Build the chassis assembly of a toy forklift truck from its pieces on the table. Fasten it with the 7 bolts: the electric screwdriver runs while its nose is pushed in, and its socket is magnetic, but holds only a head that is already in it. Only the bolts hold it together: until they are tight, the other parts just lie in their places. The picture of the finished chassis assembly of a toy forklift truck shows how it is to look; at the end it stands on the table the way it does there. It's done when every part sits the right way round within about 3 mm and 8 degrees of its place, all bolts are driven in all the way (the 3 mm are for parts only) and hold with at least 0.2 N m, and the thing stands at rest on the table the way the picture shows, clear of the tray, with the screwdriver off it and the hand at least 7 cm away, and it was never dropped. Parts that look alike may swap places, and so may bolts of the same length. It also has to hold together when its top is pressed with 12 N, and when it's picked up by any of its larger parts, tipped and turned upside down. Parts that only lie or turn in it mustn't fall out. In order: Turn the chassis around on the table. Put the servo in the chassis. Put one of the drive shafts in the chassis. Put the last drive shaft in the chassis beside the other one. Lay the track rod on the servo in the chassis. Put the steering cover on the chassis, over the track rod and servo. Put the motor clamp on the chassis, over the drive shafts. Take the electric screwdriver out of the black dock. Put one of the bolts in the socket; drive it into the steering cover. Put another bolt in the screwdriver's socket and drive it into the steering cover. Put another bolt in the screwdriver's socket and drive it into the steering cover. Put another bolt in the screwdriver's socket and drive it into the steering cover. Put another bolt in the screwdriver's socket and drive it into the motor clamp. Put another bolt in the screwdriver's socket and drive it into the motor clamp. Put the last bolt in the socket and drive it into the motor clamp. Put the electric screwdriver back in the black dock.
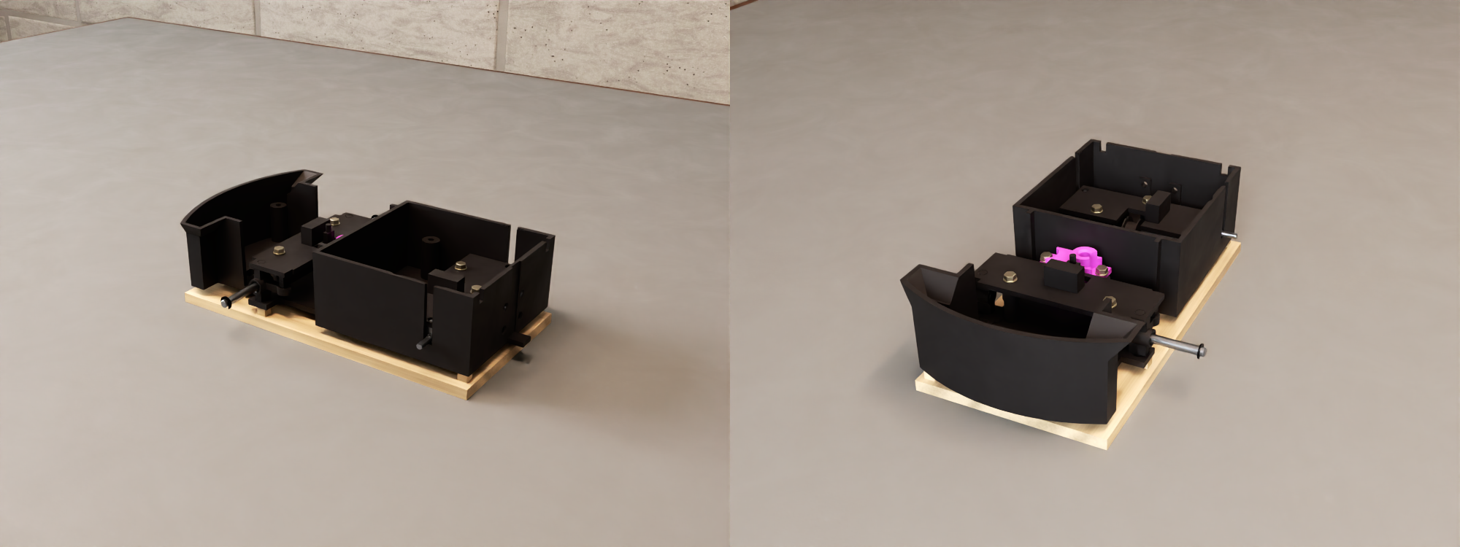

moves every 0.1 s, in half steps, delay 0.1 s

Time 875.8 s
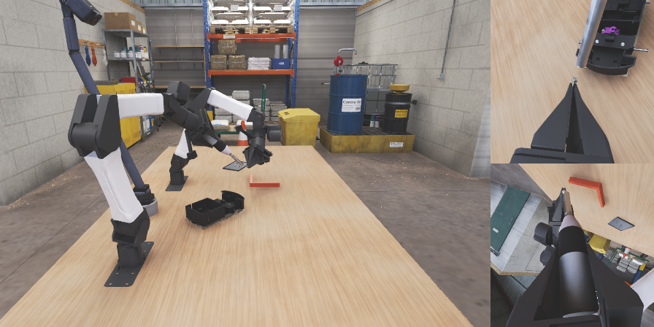C517 R476560509555551566420556524036 L501584525498561421433558546002

hold
hold
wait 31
L492484492496500495500
L491494493501498493500
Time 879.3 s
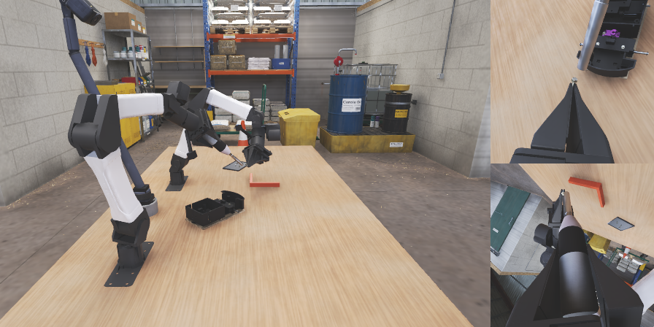C517 R476560509555551566420556524036 L501583525498560420432558545002

L486500493503498492500
L483498492
L485494491
hold
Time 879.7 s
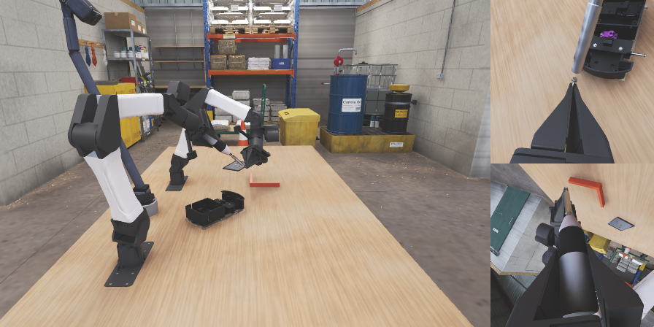C517 R476560509555551566420556524036 L499584524498561420432557545002

hold
hold
hold
hold
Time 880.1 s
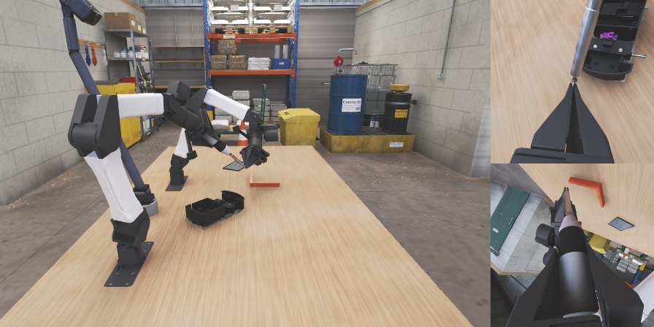C517 R476560509555551566420556524036 L498584524499560420432558545002

hold
L497494499504500494500
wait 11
R515426511524504481500
R517428510523506484500 L499494498500502496500
R518430507 L502494499
R520430507523508484500
L500494500499504494500
R519430505
hold
R515432509524504485500 L499494498498502496500
R511432511 L499492498499500498500
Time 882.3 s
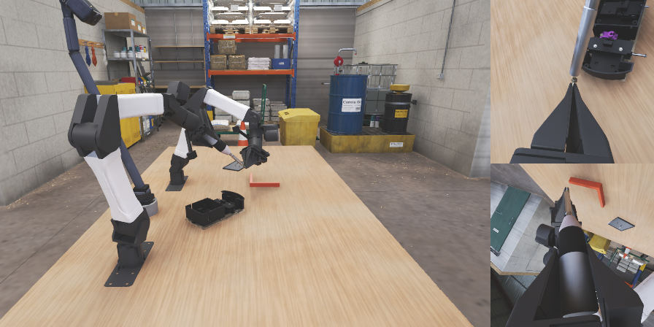C517 R476561509556551565420556524036 L498584524499560420433559545002

R512432512524502485500
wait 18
L499490498497500499500
R514434512 L498486496493502499500
L498482494491502499500
L497480493489504500500
R513436510522502486500 L495476489487504501500
R513440510521502487500 L493474490487504501500
R514444507519504488500 L491472489486504502500
